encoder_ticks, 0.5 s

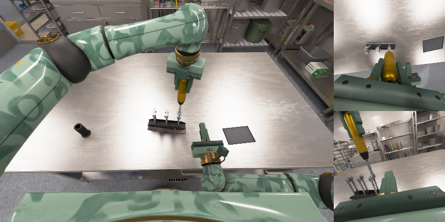R joints 25 42 -91 116 -41 -99 135, 378 -146 946, 100 5 0, 5 -100 0, 0. L joints 91 0 -84 74 123 -116 92, 468 -59 1078, 1 -1 -100, -34 -94 0, 33. Torso joints 402. Base. Head 0 55. Camera 117 0 1428, 57 0 -82, 0 -100 0
2333,2521,1016,3366,1581,924,3587,0,3080,2043,1090,2886,3444,734,3098,33,402,0,0,2048,2048,2673

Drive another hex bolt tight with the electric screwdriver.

2333,2521,1016,3366,1582,924,3587,0,3076,2043,1089,2885,3441,736,3096,24,401,0,0,2048,2048,2673
